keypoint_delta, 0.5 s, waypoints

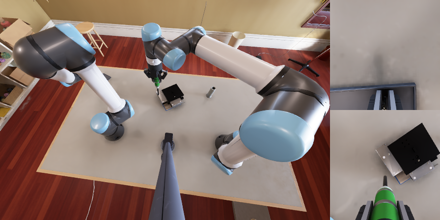R -51 533 455, 1 100 5, 99 0 -12, 31. L -593 814 657, 0 100 0, -57 0 -82, 8. Camera 842, 0 91 42, 100 0 0

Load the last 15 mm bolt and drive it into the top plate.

R444487479530500496469500503 L500501501497500496502500504
